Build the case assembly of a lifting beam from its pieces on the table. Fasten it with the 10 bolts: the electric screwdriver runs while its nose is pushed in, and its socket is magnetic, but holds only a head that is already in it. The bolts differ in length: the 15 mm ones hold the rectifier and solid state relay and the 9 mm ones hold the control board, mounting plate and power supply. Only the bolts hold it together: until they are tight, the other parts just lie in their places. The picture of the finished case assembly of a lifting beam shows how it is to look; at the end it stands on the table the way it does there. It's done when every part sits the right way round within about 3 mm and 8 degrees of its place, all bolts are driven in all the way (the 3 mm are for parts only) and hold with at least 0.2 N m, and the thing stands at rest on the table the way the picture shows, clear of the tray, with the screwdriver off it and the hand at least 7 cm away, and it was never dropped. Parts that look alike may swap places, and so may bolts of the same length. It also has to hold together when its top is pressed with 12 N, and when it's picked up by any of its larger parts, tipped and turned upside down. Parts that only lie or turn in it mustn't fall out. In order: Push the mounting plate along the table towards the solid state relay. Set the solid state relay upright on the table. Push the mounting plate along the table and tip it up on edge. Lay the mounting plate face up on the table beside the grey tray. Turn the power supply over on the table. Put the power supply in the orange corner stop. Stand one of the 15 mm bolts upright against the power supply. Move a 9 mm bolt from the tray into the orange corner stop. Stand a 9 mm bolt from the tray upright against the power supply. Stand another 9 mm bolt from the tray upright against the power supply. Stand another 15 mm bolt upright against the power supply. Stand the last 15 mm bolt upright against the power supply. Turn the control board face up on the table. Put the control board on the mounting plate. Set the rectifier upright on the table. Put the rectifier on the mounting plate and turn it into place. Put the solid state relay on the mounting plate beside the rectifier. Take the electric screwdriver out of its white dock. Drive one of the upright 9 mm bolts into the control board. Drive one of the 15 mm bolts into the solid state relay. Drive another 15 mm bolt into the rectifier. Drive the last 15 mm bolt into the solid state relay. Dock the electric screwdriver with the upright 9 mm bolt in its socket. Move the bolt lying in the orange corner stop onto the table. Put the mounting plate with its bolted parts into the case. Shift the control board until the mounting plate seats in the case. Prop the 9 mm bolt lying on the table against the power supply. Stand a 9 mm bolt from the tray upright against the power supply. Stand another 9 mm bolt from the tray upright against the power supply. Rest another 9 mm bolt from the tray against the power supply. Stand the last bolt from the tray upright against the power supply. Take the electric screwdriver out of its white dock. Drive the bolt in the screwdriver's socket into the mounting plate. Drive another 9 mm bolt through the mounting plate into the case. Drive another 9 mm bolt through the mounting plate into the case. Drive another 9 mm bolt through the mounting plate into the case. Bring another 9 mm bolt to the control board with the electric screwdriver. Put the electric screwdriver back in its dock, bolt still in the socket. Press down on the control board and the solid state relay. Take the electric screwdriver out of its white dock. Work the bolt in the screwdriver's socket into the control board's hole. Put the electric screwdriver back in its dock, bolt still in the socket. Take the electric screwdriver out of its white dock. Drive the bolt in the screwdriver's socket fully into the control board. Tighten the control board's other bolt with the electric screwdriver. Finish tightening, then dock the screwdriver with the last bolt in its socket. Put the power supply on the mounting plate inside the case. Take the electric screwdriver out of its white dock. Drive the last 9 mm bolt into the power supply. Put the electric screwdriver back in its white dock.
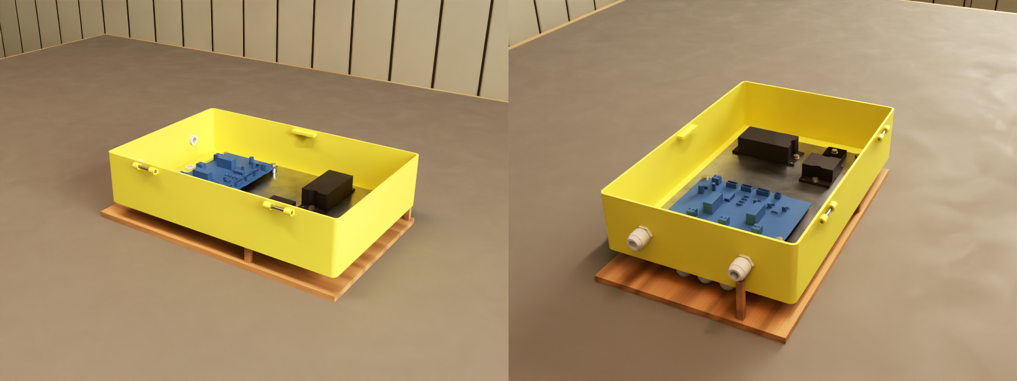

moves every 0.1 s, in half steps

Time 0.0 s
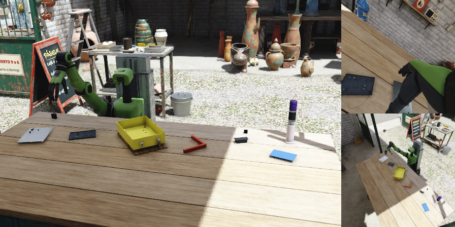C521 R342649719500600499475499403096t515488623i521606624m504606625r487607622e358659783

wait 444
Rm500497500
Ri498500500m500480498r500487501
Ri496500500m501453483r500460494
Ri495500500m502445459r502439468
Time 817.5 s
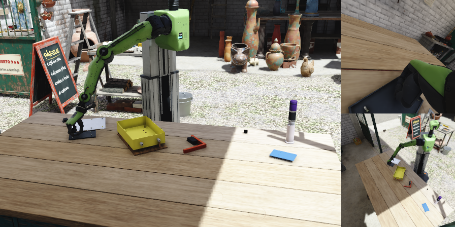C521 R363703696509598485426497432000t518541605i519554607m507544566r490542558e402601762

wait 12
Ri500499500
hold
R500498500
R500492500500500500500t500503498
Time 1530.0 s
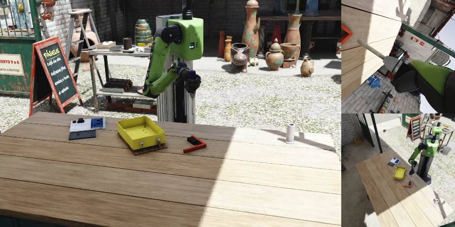C521 R519627662472514405596514474000t536564603i520535573m505534572r491530567e466655753

R460498504504506498500 B500500467
R447498505504508500500r499512481 B500500456
R445498506504508500500 B500500447
R451498508504506500500 B500500439
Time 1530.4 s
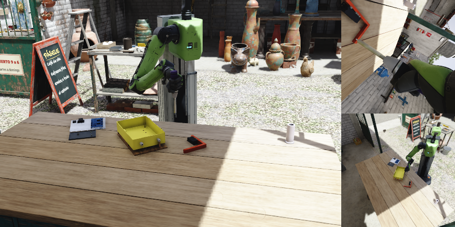C521 R490626664457515411590515459000t536564603i520535573m505534572r491530567e444647759

R459496511504506500500i501508482 B500500432
R464496513506508499500 B500500426
R468496513506508499500 B500500422
R475498512 B500500418
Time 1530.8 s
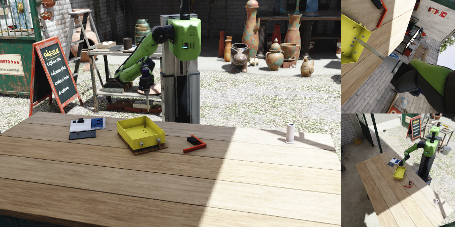C521 R451625676436517425577516438000t536564603i520535572m505534572r491530567e421638778

R483500510504504500500 B500500416
R489500510m500509481 B500500416
R496500506503502501500 B500500417
R502500504502500499500 B500500419
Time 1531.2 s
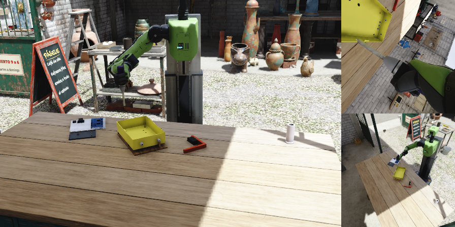C521 R415625698419518445558517420000t536564603i520535572m506534572r491530567e409633804

R509502500r498512481 B500500423
R514504496499498498500 B500500429
R519504489499496498500 B500500436
R525504482498494501500 B500500444
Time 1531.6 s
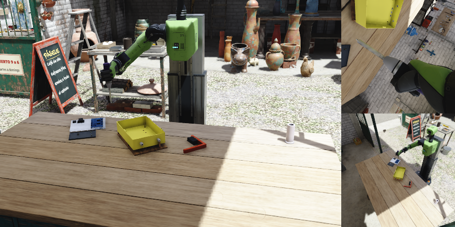C521 R393625721410518461542516410000t536564603i520535572m506534572r491530567e410636825

R528506476498492501500 B500500453
R530506470498492501500r499512481 B500500463
R535506466498492501500 B500500474
R537506461498492501500 B500500485
